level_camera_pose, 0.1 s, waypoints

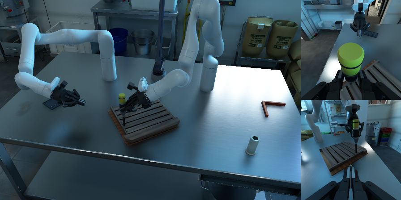R -362 779 989, 94 31 -17, -20 6 -98, 1. L -124 745 910, -81 58 9, 12 1 99, 31. Camera 914, 0 61 79, 100 0 0
R410695497594531483480506402001 L469686477419558509512501599031

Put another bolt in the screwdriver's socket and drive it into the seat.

R423696493596523481480503402000 L469687478420559509511500599000
